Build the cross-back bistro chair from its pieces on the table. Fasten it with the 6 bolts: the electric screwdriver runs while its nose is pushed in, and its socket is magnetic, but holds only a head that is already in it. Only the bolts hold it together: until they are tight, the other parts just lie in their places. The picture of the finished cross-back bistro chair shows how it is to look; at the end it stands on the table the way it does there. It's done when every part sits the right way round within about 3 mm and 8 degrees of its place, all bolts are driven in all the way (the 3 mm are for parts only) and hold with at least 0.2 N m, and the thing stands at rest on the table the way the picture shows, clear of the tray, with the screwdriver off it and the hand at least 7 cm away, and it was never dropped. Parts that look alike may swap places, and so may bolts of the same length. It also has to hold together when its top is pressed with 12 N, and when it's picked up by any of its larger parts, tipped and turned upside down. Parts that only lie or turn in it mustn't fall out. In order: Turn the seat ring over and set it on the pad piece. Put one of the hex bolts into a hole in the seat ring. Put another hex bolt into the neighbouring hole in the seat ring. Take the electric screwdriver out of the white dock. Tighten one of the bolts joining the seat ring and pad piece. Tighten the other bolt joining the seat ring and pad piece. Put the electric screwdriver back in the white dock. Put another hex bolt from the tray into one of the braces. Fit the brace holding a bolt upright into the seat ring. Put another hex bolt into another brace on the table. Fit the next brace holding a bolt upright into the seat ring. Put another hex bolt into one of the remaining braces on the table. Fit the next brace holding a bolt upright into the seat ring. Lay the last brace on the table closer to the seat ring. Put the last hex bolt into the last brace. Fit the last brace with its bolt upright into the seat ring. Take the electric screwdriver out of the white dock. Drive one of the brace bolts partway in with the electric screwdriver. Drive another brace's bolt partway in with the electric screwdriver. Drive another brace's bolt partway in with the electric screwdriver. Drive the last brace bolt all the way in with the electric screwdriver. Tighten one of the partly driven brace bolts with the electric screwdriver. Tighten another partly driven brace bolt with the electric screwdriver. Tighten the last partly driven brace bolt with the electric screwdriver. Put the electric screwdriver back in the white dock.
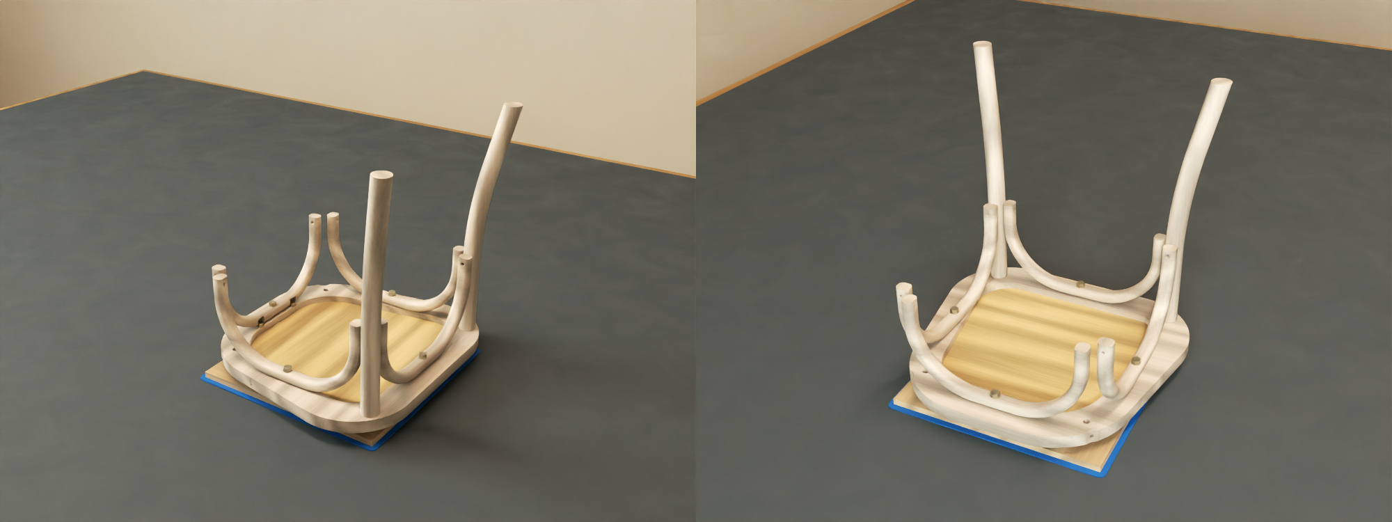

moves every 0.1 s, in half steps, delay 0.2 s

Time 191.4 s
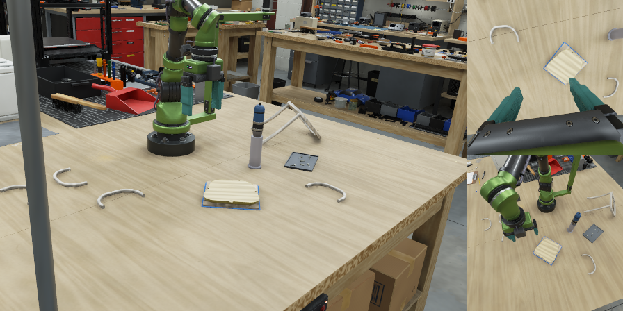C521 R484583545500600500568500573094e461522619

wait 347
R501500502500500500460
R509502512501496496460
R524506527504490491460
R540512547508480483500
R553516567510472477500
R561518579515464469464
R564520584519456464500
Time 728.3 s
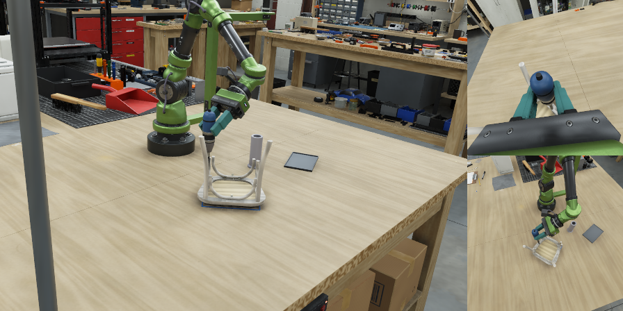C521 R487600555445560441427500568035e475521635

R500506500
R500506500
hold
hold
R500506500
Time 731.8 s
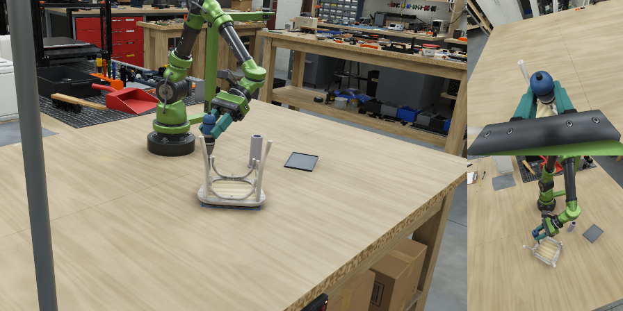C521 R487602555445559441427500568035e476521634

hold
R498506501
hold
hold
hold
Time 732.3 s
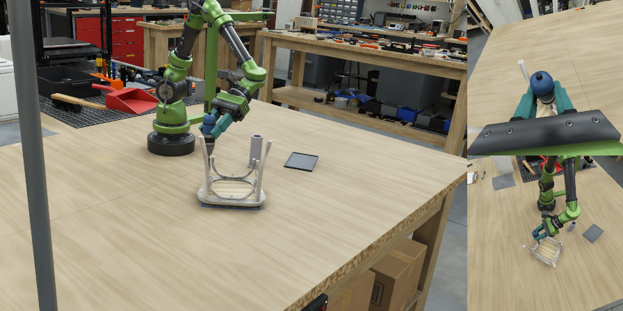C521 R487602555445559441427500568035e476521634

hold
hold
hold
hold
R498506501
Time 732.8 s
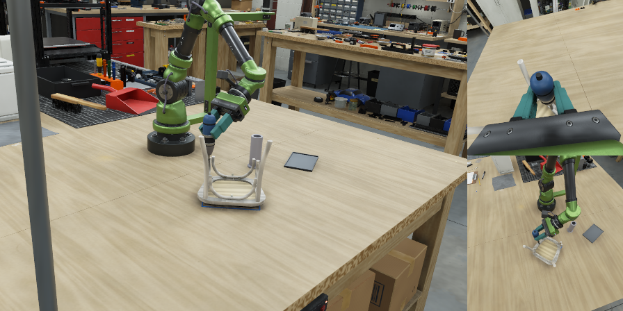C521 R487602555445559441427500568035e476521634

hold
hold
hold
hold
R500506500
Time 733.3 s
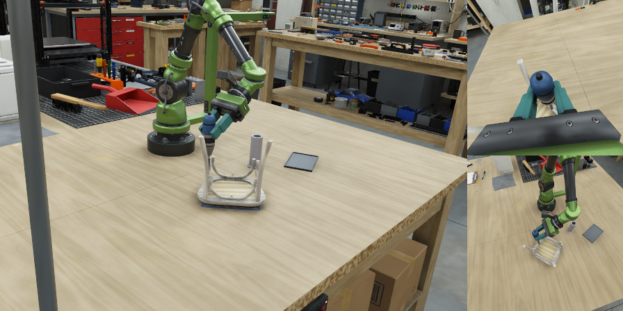C521 R487602555445559441427500568035e476521634

hold
hold
hold
hold
hold
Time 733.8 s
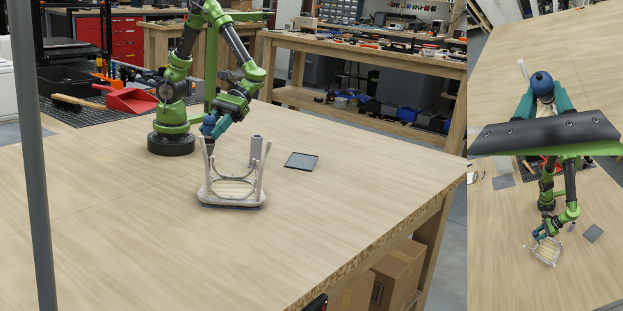C521 R487602555445559441427500568035e476521634

hold
hold
hold
hold
hold
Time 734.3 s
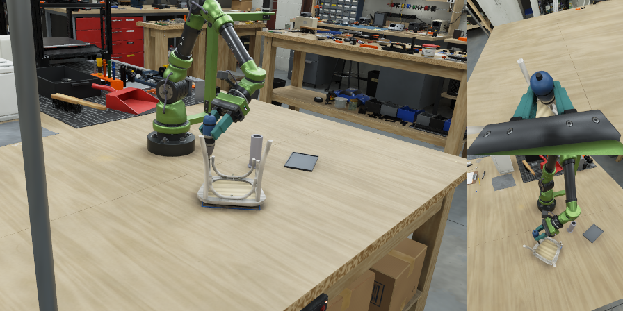C521 R487602555445559441427500568035e476521634

hold
hold
hold
hold
Re491500490
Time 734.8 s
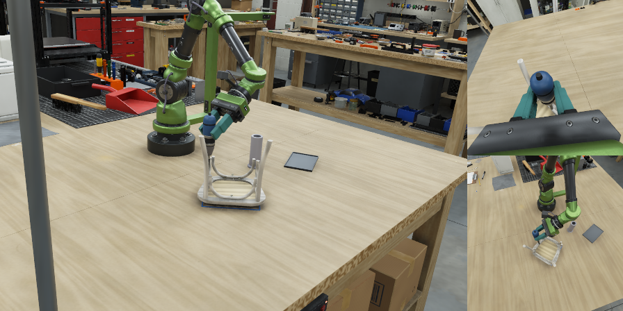C521 R487602555445559441427500568035e476521634

R499500498500492500500
R499496498500486500500
R501492498500490500500
R502488499
R500478500
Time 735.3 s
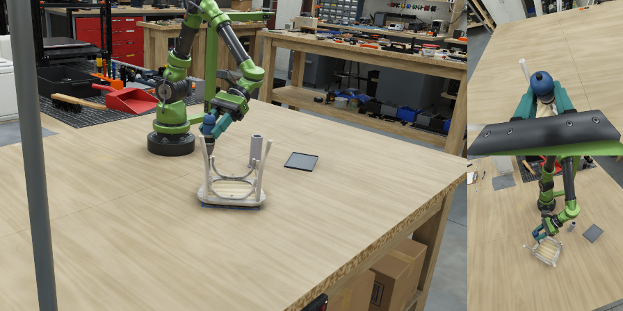C521 R487602555448560438423500564035e473521634

R501472502
R501468502
R500468500
R499468498
R500472500
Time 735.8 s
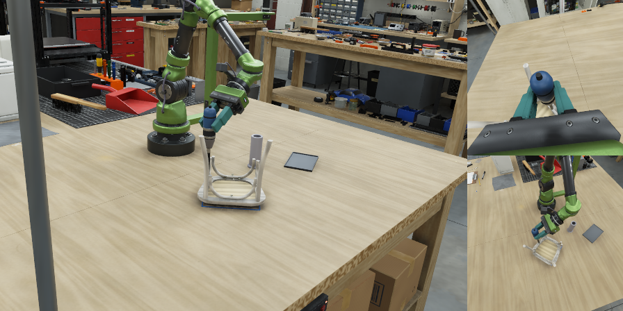C521 R488596555449560438422500563035e469519636

R500480500
R500488500498500501500
hold
R500496500
hold
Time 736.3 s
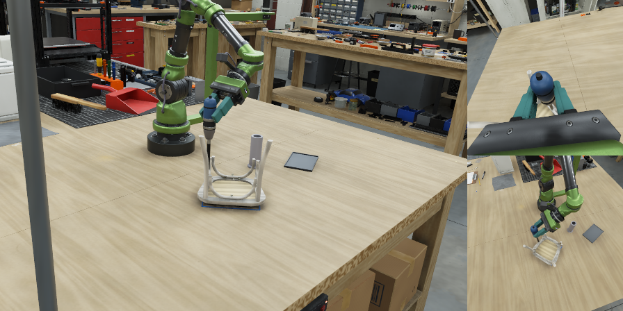C521 R487590555449559438422500563035e467519637

hold
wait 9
R505498497
R513498486
R524500475500502500500
R535504460500504500500
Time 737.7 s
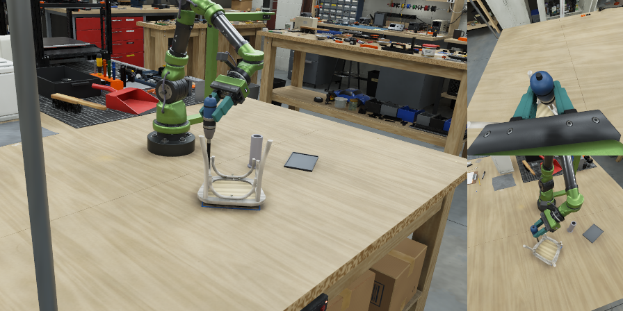C521 R488590555449559437422500563035e467519637

R542510449500506500500
R547514444500506500500
R548514446498506501500
R540514454
R527516468500502500500
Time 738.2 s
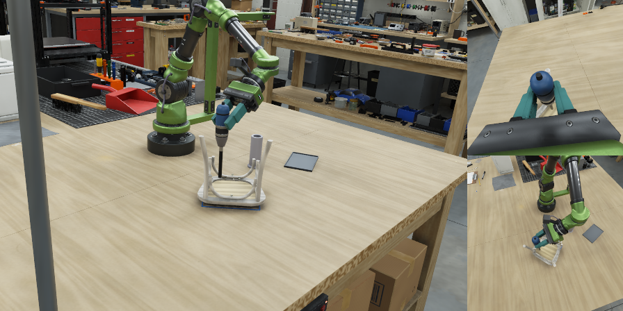C521 R498592543447560440425500566035e480524629

R513518486
R503516497
R500508500
hold
hold
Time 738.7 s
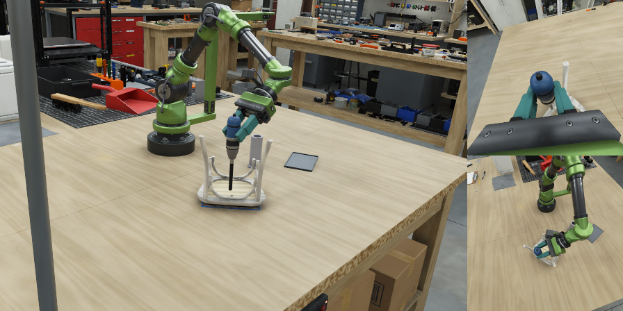C521 R504597536445560441427500568035e488530623

hold
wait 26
R498496501500506500500
R499494502499512498500
R497496503499522498500
R497496503500530500500
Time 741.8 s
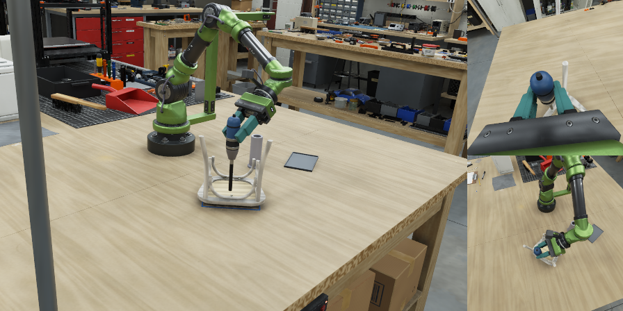C521 R503597536444560443429500570035e489530622

R497496503501534502500
R497500503499532502500
R499502502498526501500
R499502502498518501500
R501502502
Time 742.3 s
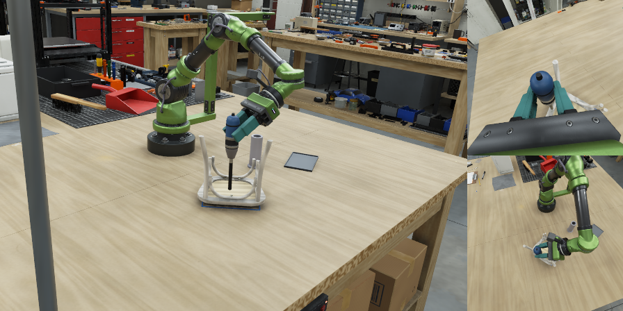C521 R503596537430560460451500587035e496537618

hold
R500498500500500500500
hold
hold
hold
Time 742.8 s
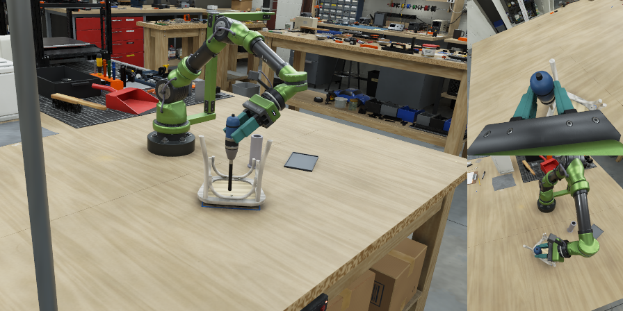C521 R503597537428559464456500590035e498539616

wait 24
R502502501
R504506501
R507510502
R507510502
R507510502
R505506503
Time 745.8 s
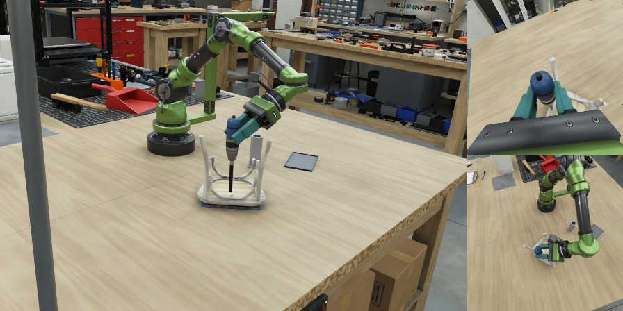C521 R503598538428559464456500590035e498540616

hold
hold
hold
hold
hold
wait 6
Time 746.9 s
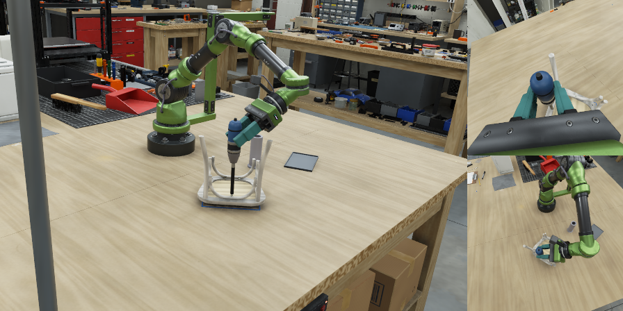C521 R504600538428560464456500590035e499541616

hold
R500496500
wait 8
R501500502
R501504502
R501508502
hold
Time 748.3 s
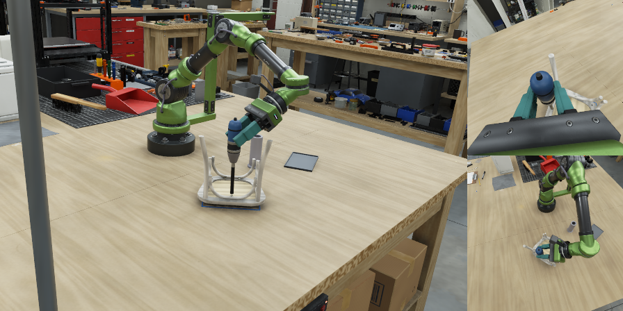C521 R504600538428559464456500590035e499540616

hold
hold
hold
hold
hold
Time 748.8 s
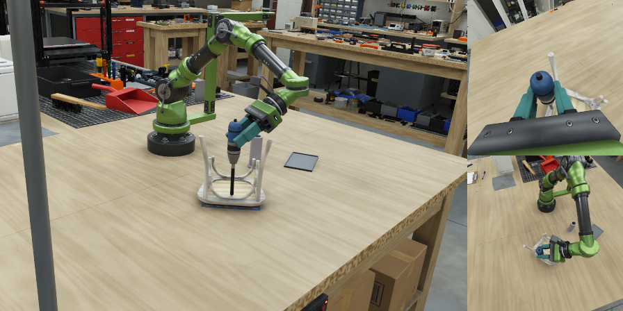C521 R504600538428559464456501590035e499541616

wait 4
R498498501
R499492498
R499486496
R499482496
R499484498
R499488498
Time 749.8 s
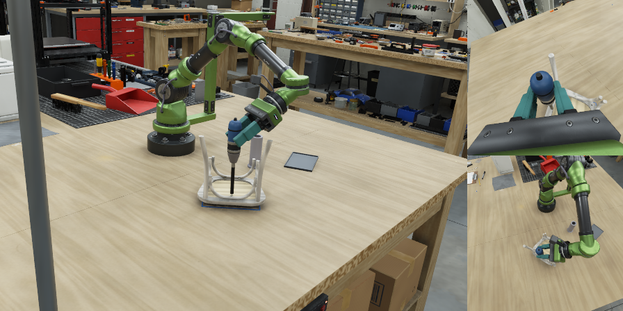C521 R504599538428560464456500590035e499540616

R498492499
R498492499
R495496497
R493502496
R495504497
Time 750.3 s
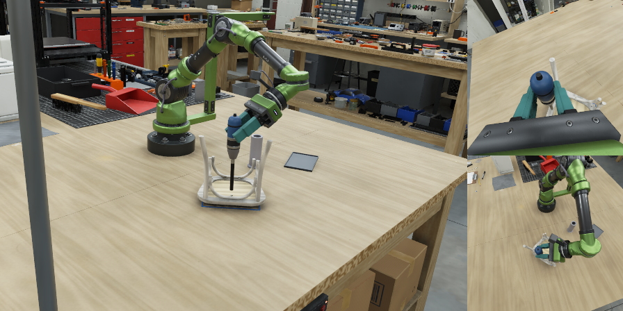C521 R504597538428560464456500590035e498540616

hold
hold
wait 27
R502502501
R505506503
R505508505
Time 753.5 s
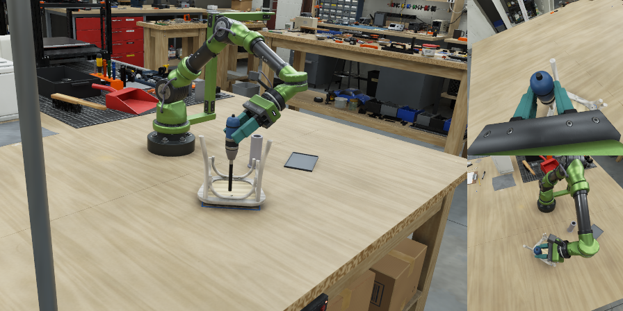C521 R503597537428560464456500590035e498540616

R505508505
R505506503
hold
hold
hold
